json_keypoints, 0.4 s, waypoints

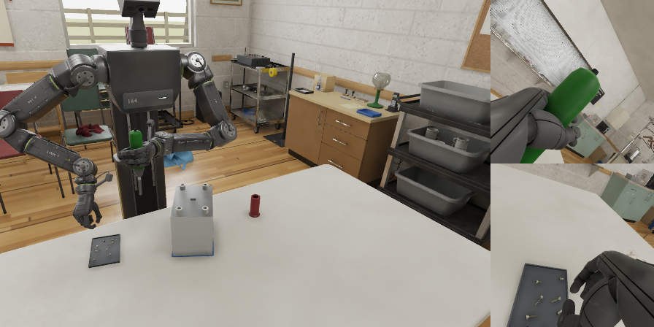R 332 -280 88, 17 26 -95, 77 -64 -4, 4, tips 15 28 90, 15 51 91, 5 36 62, -8 34 55, -18 33 50. L 427 -187 383, 9 -99 9, -99 -10 -14, 0, tips 14 -45 102, 17 -65 105, 4 -40 105, -10 -50 102, -23 -52 91. Base. Camera 1340 -369 791, -74 51 -44, 54 84 5
{"right": {"points": [311.6, -310.8, 201.8, 322.7, -272.6, 88.0, 340.8, -287.7, 87.1], "thumb": [14.5, 27.7, 90.3], "index": [15.1, 51.2, 91.3], "middle": [5.3, 36.5, 62.1], "ring": [-8.0, 33.7, 55.0], "little": [-17.7, 33.3, 49.7]}, "left": {"points": [416.8, -67.8, 372.8, 417.3, -187.9, 381.7, 437.0, -185.9, 384.5], "thumb": [13.8, -45.2, 101.8], "index": [17.5, -65.3, 104.6], "middle": [3.7, -39.9, 104.8], "ring": [-10.3, -49.7, 102.4], "little": [-23.2, -52.1, 90.7]}, "base": [0.0, 0.0, 0.000]}

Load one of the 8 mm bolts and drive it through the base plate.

{"right": {"points": [275.0, -292.3, 133.5, 307.1, -261.2, 21.5, 317.5, -282.1, 21.1], "thumb": [14.0, 27.8, 90.9], "index": [15.2, 51.2, 91.6], "middle": [5.2, 36.6, 61.9], "ring": [-8.0, 33.7, 55.3], "little": [-17.5, 33.3, 49.3]}, "left": {"points": [416.8, -67.7, 373.7, 417.2, -187.8, 382.1, 436.9, -185.9, 385.0], "thumb": [14.5, -69.7, 88.4], "index": [17.3, -58.2, 104.0], "middle": [4.7, -27.2, 98.1], "ring": [-10.3, -49.6, 102.4], "little": [-23.2, -52.0, 91.1]}, "base": [0.0, -0.1, 0.000]}
